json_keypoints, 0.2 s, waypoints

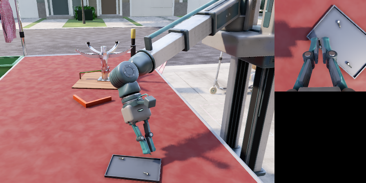R 631 580 44, -22 52 -82, 92 40 0, 6. Base. Camera 783 1169 456, -19 -91 -36, -98 20 0
{"arm": {"points": [657.5, 518.1, 143.1, 618.8, 575.3, 44.2, 642.6, 585.7, 44.3]}, "base": [0.0, 0.0, 0.000]}

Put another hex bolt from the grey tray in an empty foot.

{"arm": {"points": [653.3, 455.3, 149.8, 608.3, 505.3, 50.0, 624.9, 516.5, 50.1]}}
